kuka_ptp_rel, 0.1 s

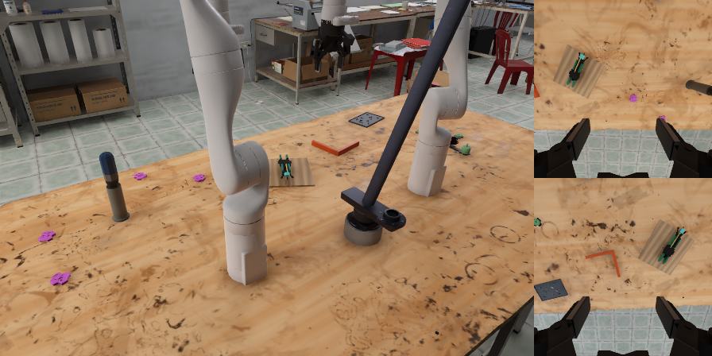R joints -31 20 -68 91 19 82 138, 417 -213 1090, 0 0 -100, 6 100 0, 85. L joints -7 13 -36 88 8 81 151, 418 192 1102, 0 0 -100, 0 100 0, 85. Camera -542 664 1433, 72 -47 -52, -55 -84 0

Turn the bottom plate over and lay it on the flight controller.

R: PTP_REL {A1 -1.67, A2 -0.06, A3 0.96, A4 1.10, A5 -0.12, A6 -1.26, A7 -0.91}
